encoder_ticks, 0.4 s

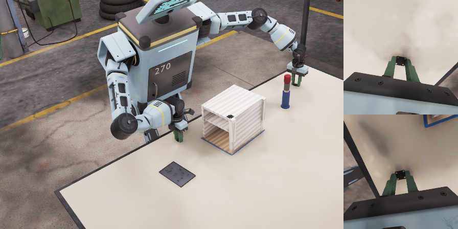R joints 71 29 -104 125 -134 85 10, 234 -89 12, 0 0 -100, 100 4 0, 26. L joints 90 79 -122 56 -60 49 -112, 300 729 15, -1 0 -100, -98 -20 1, 26. Torso joints 475. Base. Camera 1564 -951 1272, -69 44 -57, 59 80 -10
2855,2383,864,3475,518,3014,2161,26,3071,2949,657,2687,1363,2604,773,26,475,0,0,2048

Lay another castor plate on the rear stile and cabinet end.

2863,2385,872,3491,529,3028,2166,22,3093,2965,660,2706,1335,2618,787,21,475,0,0,2048
